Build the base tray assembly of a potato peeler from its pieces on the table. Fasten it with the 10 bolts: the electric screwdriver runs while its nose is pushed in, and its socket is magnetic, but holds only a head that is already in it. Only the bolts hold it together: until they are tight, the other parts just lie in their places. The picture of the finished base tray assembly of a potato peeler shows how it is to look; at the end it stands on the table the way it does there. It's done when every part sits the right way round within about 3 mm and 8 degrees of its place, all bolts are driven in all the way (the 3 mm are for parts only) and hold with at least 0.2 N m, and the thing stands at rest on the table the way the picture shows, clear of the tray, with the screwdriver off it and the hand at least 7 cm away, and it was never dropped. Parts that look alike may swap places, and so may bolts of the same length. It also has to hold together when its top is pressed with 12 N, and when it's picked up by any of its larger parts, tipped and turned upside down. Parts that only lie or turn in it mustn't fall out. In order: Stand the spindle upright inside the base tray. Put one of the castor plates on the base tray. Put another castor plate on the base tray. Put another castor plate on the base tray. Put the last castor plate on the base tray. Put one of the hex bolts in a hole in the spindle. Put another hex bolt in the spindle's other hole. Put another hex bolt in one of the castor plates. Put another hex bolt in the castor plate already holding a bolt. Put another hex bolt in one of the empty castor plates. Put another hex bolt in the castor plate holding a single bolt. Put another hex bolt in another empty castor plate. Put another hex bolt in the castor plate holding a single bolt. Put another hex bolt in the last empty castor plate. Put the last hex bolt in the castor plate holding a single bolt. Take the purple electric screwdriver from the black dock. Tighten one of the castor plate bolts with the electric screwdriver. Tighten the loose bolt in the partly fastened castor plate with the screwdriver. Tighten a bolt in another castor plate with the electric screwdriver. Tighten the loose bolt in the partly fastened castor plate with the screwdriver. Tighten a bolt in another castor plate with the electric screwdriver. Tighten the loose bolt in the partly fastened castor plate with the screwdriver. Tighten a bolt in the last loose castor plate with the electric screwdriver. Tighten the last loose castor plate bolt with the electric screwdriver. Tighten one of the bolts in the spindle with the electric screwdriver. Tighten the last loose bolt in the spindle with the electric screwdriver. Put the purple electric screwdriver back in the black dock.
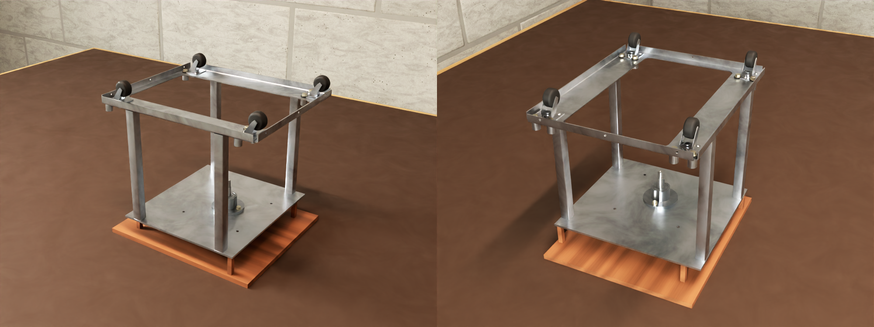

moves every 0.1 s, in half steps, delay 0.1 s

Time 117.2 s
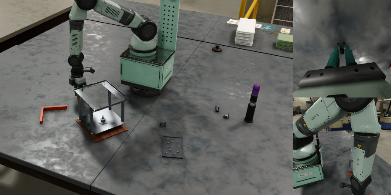C532 R415754657500600500566500425022e430616660

R500500500
hold
hold
hold
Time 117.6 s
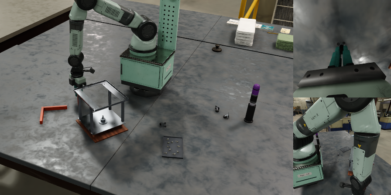C532 R415754657500600500566500425011e430615660

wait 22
R500498500
R499490498
R500478497
R501462492500494500500
R503448480500486500500
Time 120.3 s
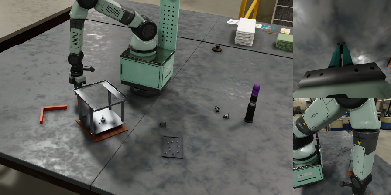C532 R415751656500600500567500425011e431614660

R506434467500476500500
R509426454500466500500
R512422442500458500500
R513424436502454499500
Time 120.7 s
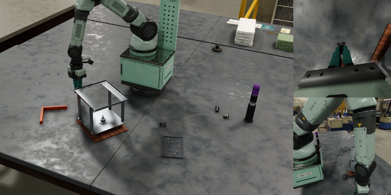C532 R416737648500600500580500440011e442603656

R514422433500452500500e571454479
R514422433500450500500
R515424435500452500500
R516424432500452500500
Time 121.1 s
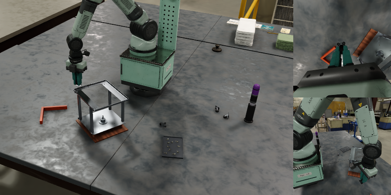C532 R419722636500600500595500468011e456593652

R516426432500450500500
R514432431500448500500
R515446425500444500500
R518464418500440500500
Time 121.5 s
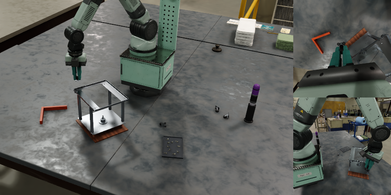C532 R422707622500600500600500504011e466587654

R518484418500438500500
R517500424499444498500
R513514439499456498500
R508518460500470500500
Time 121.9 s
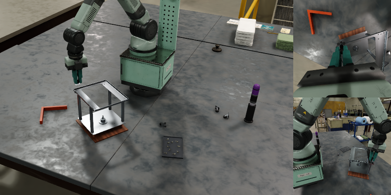C532 R426703604501600500587499549011e466589650

R505518479498484501500
R501514492
R500506500500500500500
hold
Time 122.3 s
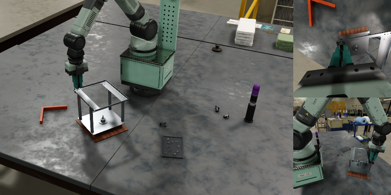C532 R426706600500600500581500558011e464592646

R500500500
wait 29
R500504500
R500508500
R500508500
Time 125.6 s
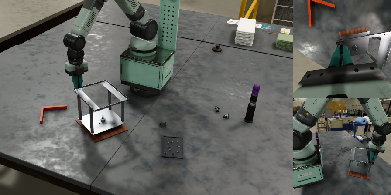C532 R426706600500600500582500558011e464592646

R500508500
R500506500
R500504500
R500502500
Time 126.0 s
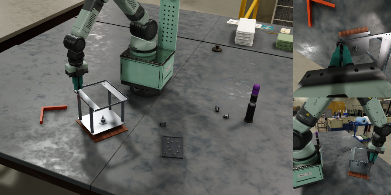C532 R426708600500600500582499558011e464593645

R500502500
R500502500
R500502500
R500502500
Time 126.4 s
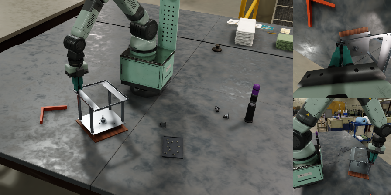C532 R426708600500600500582499558011e463593645

R500502500
hold
R500502500
hold
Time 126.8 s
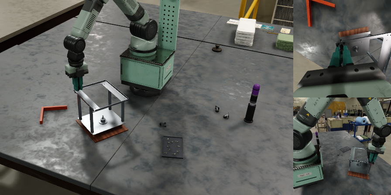C532 R426709600500600500582499558011e463593645

R500502500
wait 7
R500502500
R500504500
hold
hold
hold
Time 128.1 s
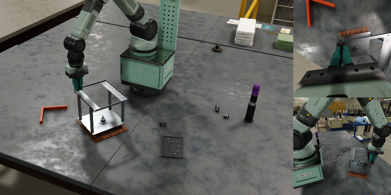C532 R426709600500600501582499558011e463594645

hold
hold
hold
hold
hold
hold
hold
hold
hold
Re489500508
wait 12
R500504500500500500521
hold
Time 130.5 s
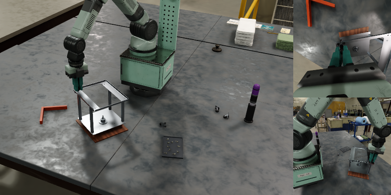C532 R426709600500600500582499558011e462594646

hold
hold
hold
hold
